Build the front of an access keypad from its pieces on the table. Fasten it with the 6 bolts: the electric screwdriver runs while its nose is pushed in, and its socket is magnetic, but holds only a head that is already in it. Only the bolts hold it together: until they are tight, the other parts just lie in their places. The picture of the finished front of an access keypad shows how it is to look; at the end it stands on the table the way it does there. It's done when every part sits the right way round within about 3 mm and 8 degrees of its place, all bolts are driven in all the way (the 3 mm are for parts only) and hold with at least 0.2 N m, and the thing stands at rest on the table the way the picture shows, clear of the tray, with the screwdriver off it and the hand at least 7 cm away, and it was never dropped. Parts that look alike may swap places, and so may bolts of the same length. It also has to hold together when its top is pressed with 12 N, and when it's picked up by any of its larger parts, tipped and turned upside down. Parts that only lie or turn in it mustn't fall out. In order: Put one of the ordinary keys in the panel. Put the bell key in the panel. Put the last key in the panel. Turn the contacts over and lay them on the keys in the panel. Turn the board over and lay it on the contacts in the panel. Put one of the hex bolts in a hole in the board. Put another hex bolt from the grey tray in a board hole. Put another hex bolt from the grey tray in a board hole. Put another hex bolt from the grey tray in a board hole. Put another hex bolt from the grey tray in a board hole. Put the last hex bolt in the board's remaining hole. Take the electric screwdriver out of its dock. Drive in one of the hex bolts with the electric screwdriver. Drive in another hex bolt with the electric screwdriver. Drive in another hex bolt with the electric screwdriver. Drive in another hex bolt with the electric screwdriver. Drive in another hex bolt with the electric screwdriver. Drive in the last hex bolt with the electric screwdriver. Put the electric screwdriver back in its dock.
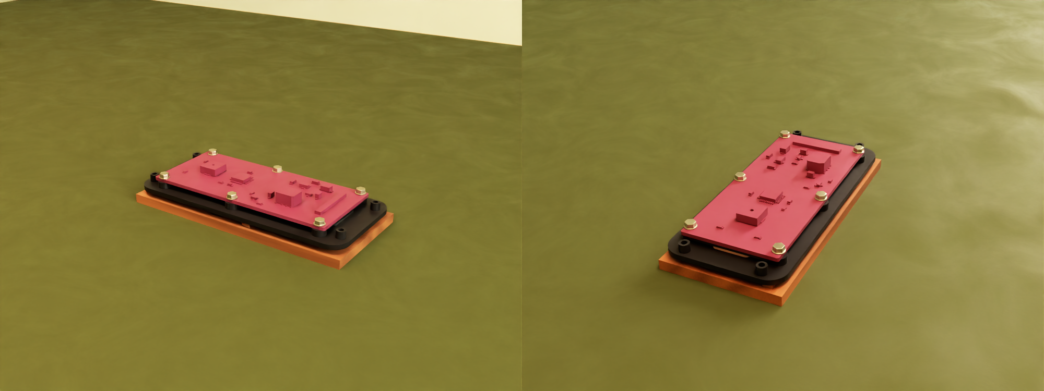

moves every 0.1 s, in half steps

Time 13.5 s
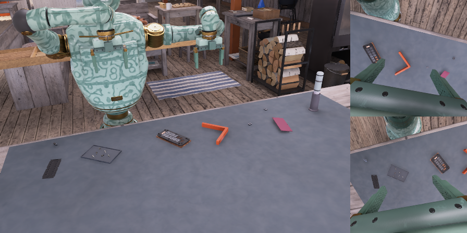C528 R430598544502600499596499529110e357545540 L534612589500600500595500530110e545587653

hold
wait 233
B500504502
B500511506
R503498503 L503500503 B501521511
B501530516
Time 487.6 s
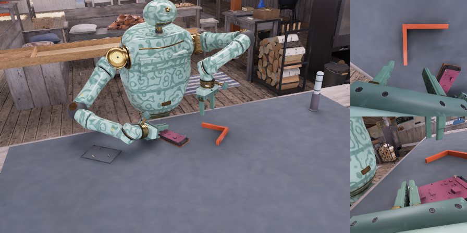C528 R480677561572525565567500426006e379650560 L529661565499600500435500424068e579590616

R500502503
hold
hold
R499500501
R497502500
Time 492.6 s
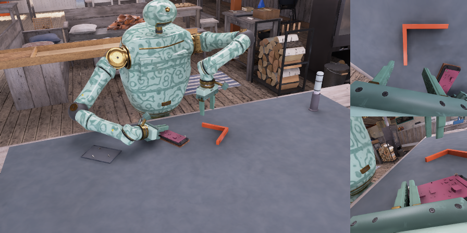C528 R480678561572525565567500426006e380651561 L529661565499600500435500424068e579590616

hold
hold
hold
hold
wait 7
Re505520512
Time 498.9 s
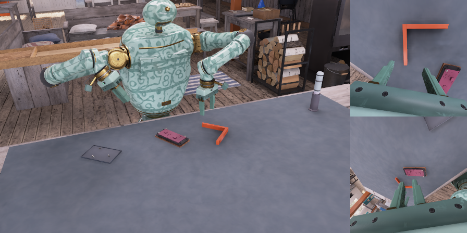C528 R444628532554584498439541568018e355610566 L529661565499600500435500424068e579590616

R466532478529558515500
R466540478528560514500
R466552481528560517500
R468560482528560520500
R468564482528562520500e499486499
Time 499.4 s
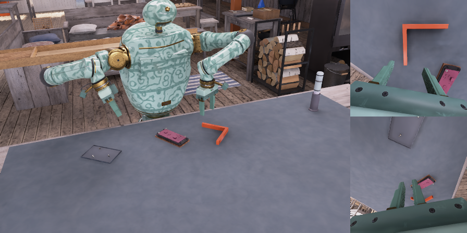C528 R435641525538592496482512598018e355609566 L529661565499600500435500424068e579590616

R465566482525562520500e504508496
R466572481524564519500
R467570483520564520500
R467574486517564520500
R468570485514564520500
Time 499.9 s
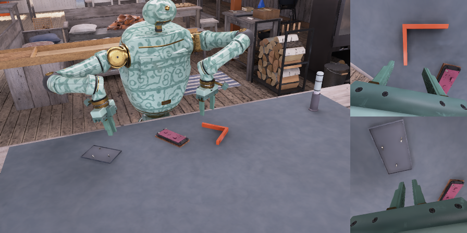C528 R427660519520598497540495591018e357615564 L529661565499600500435500424068e578589617

R467570486513564522500
R468566488510560519500
R472562489507552517500
R478556491504540514500
R487544494502526510500
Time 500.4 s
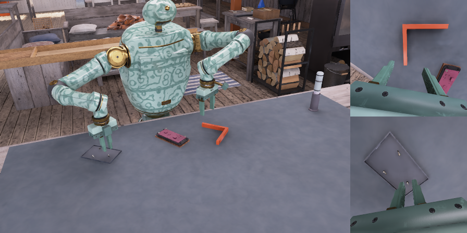C528 R419677516504600499578497563018e361625563 L529661565499600500435500424068e578589617

R493530496500514506500
hold
R499502501
hold
hold
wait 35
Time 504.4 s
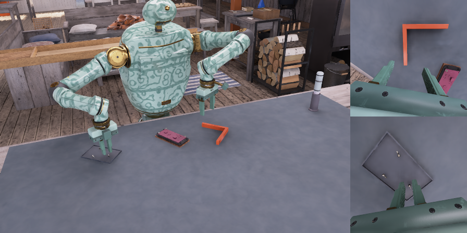C528 R419680515502600499580499560018e362627563 L529661565499600500435500424068e578589617

R500500500500500500495
R500500500500498500500
R500504500500496500500
R500506500500494500500
R501506501
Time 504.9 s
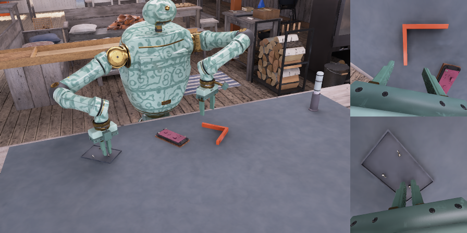C528 R419681515502600500578499562013e362627563 L529661565499600500435500424068e578589617

R503506500
R503506500
R500504500
R500504500
hold
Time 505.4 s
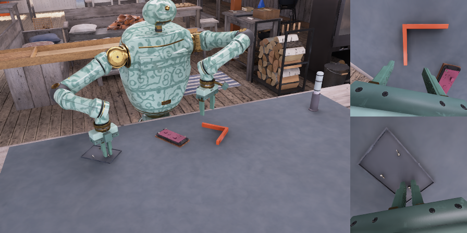C528 R419683515502600500578499562013e363628563 L529661565499600500435500424068e578589617

hold
R499500501
R499502501
R500502503
R501502501
R500502500
R500498500
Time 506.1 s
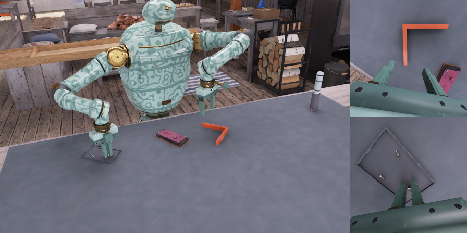C528 R419683515502600499578499562013e363629563 L529661565499600500435500424068e578589617

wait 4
R499500501
hold
hold
R499498501500500500495
hold
R500498500500500500495
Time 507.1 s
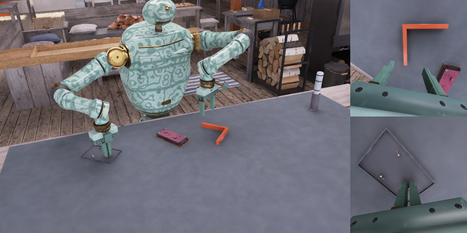C528 R419683515502600500578499562007e363628563 L529661565499600500435500424068e578589617

R500500500500500500497
hold
hold
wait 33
Re499492499
R501498501e495476493
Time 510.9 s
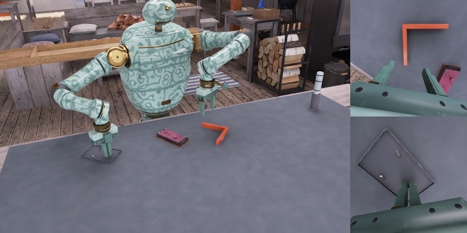C528 R419683515502600499578499562006e363628563 L529661565499600500435500424068e578589617

Re495466490
Re495466493
Re495468493
Re497472495
Re497476495
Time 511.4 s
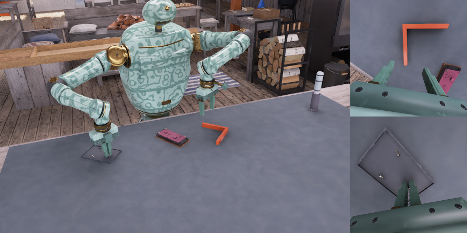C528 R419683515502600500578499563006e362620560 L529661565499600500435500424068e578589617

hold
R499500501
hold
hold
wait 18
R500496500
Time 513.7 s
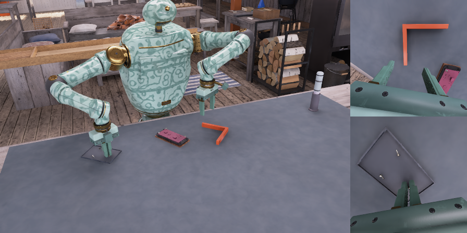C528 R419683515502600500578499563006e361618560 L529661565499600500435500424068e578589617

R500484500
R502472504499494499500
R504468517500480494500
R507470528502462491500
R508476539502446486500
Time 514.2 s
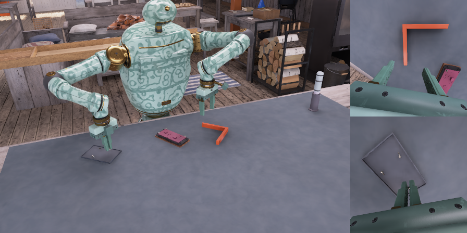C528 R420677519507600501564495577006e359614562 L529661565499600500435500424068e578589617

R508480545499438483500
R510482549498434482500
R513482549496434480500
R513482549495432479500
R511482550492434479500
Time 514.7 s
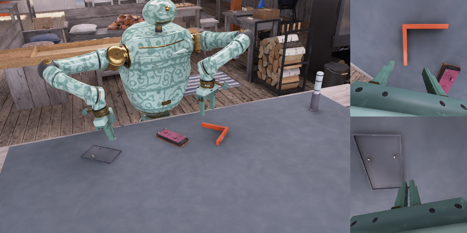C528 R423672532522597505508493599006e353603569 L529661565499600500435500424068e578589617

R510480549490436478500
R511480548489436479500
R511480545487436478500e487470529
R514482542486436477500
R515484540483438477500
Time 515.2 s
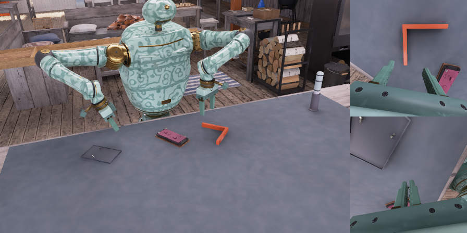C528 R426667545536593511451509586006e350593577 L528661565499600500435500424068e578589617

R518488537485438478500
R522488533483438477500
R524490530483438477500
R527492524482438476500
R529494518483440474500
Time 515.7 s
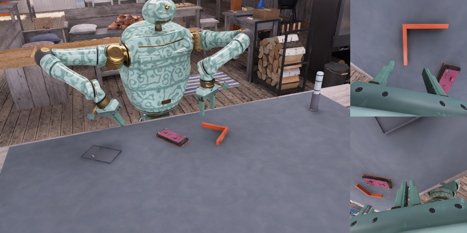C528 R432664553546586520417534544006e349591579 L529661565499600500435500424068e578589617

R529494515483442474500
R526494516480442474500
R527494518479442470500
R527494518477444469500
R526494516477446469500
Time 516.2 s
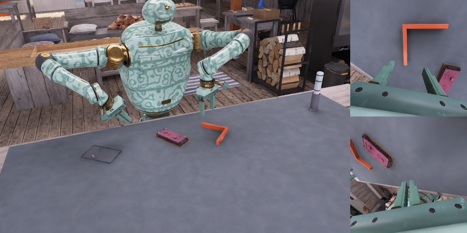C528 R439663557554578531420559490006e350596575 L529661565499600500435500424068e578589617

R528494514476446467500
R529494513475448465500
R530494508475450465500
R534498504477450463500
R538500499477452463500
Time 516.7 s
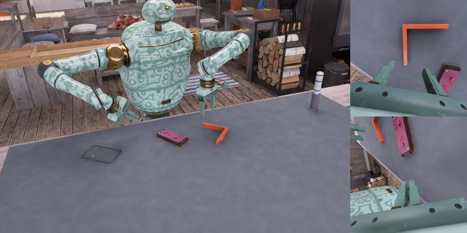C528 R447663559560567543458572445006e353603570 L529661565499600500435500424068e578589617

R538502494477454463500
R539502492477454460500
R542504489478456459500
R545506486479458457500
R544506483479460457500
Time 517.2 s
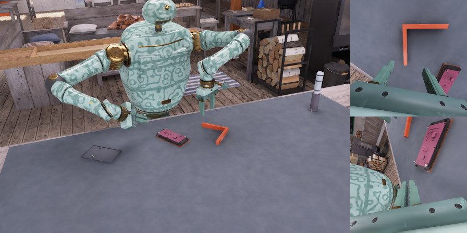C528 R458665556563554556511565425006e361616561 L529661565499600500435500424068e578589617

R546506482478460456500
R546506482478464453500
R546508482479466452500e553546467
R544508483479468449500
R544506483479470449500
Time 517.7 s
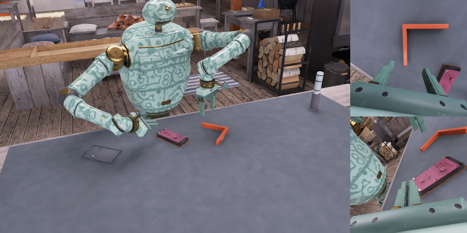C528 R470667550563537568559534426006e375630552 L529661565499600500435500424068e578589617

R540508485480476453500
R533512487484482458500
R526520489487486467500
R521524492490490475500
R512522495493494483500
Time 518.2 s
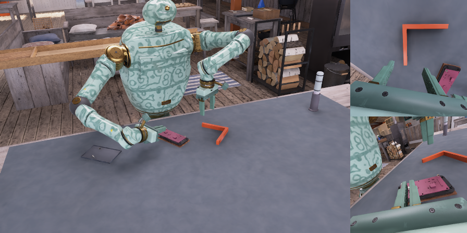C528 R478672547563526573575504434006e387639549 L529661565499600500435500424068e578589617

R506518500495496490500
R501508501497498495500
R500502500
hold
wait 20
R501498501
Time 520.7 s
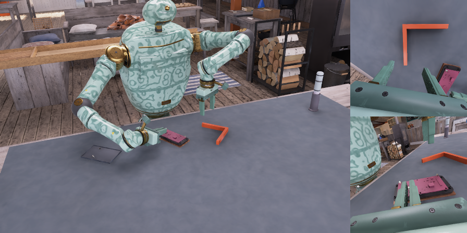C528 R479674547563525574576500435006e389641549 L529661565499600500435500424068e578589617

R509498505
R519498509
R533498517
R545500524
R548500524
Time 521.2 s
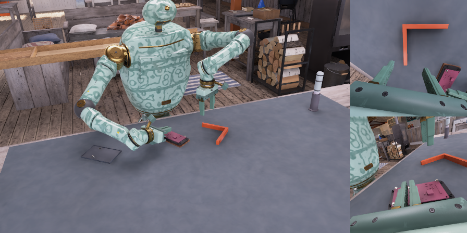C528 R485674550563525574576500435006e393643549 L529661565499600500435500424068e578589617

R539502519
R523508510500500500500
R507512504
R499508501
hold
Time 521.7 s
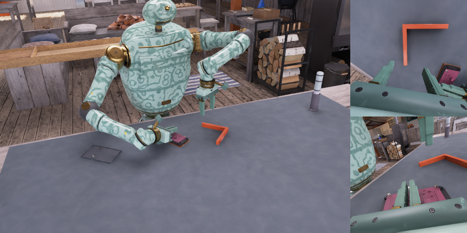C528 R491676553563524574576500435006e397645549 L529661565499600500435500424068e578589617

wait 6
R500500500
R500502500
R501502501
R501502501
R500502500
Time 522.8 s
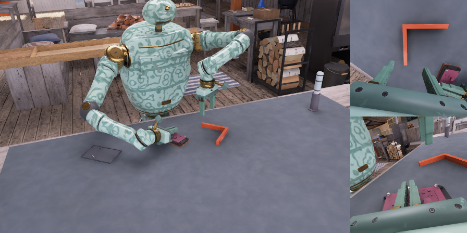C528 R491676553563524574576500435006e397645549 L529661565499600500435500424068e578589617

R500502500
R499502501
R500502503
hold
R500502503
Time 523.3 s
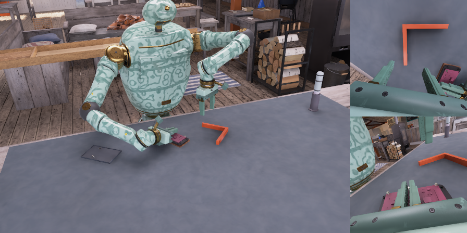C528 R491677553563525574576500435006e397646549 L529661565499600500435500424068e578589617

hold
R501502501
hold
R499502501
hold
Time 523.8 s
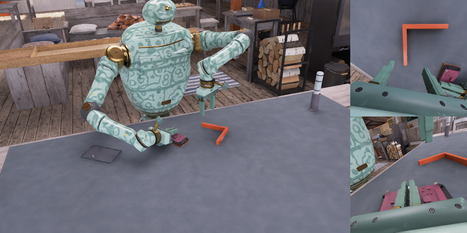C528 R491678553563525574576500435006e397646549 L529661565499600500435500424068e578589617

R499502501
hold
R500498500
hold
hold
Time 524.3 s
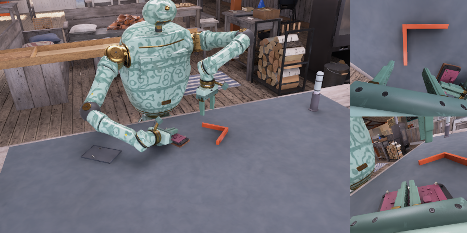C528 R491678552563524574576500435006e397646549 L529661565499600500435500424068e578589617

hold
hold
R499500501
hold
hold
hold
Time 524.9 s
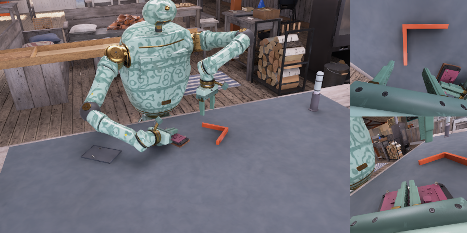C528 R491678553563525574576500435006e397646549 L529661565499600500435500424068e578589617

hold
hold
hold
hold
hold
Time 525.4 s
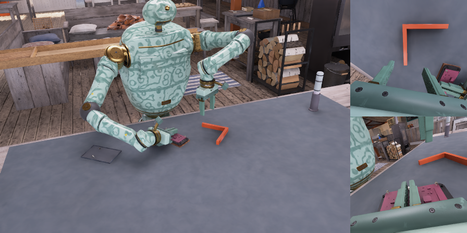C528 R491678553563524574576500435006e397646549 L529661565499600500435500424068e578589617

hold
hold
hold
hold
hold
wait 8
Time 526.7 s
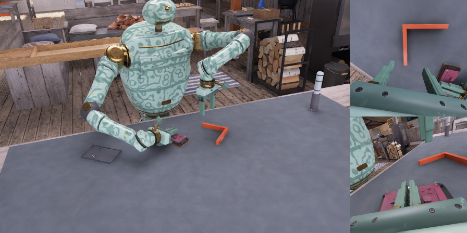C528 R491678553563524574576500435006e397646549 L529661565499600500435500424068e578589617

hold
hold
hold
hold
hold
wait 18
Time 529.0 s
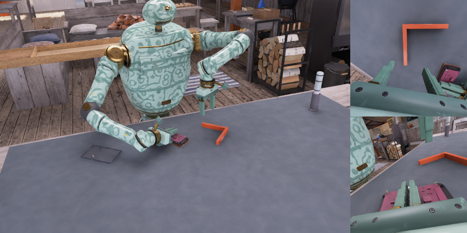C528 R491678553563524574576500435006e397646549 L529661565499600500435500424068e578589617

Re501486490
Re499474483
Re502468480
Re503468481
Re503470484
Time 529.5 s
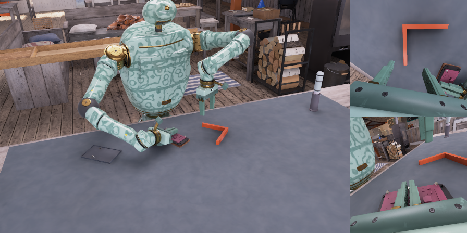C528 R491678553563524574576500435006e397640545 L529661565499600500435500424068e578589617

hold
hold
hold
hold
hold
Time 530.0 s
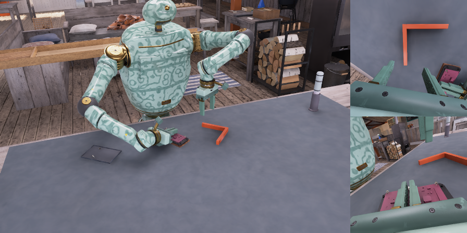C528 R491678553563524574576500435006e398638544 L529661565499600500435500424068e578589617

hold
hold
hold
hold
hold
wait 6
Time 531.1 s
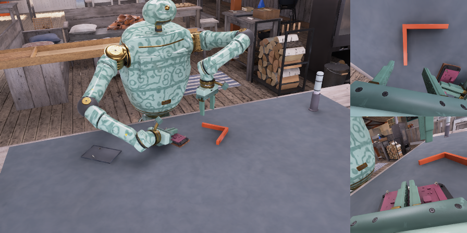C528 R491678553563525574576500435006e398638544 L529661565499600500435500424068e578589617

R501498501500500500506
hold
hold
hold
R499496501500500500505
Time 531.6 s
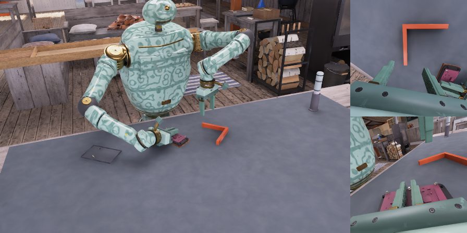C528 R491678553563524574576500435017e398638544 L529661565499600500435500424068e578589617

R499486501
R496474499500502506500
R483464492507510522500
R467458486514518542500
R458456484517524550500
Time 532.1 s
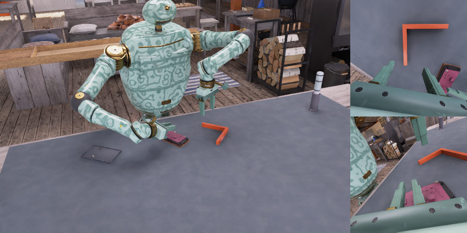C528 R486669551563533570568520429017e392632544 L529661565499600500435500424068e578589617

R457456483520528553504
R458454484520532553500
R461454484520534550497
R461454484520536547500
R459454482520538547500
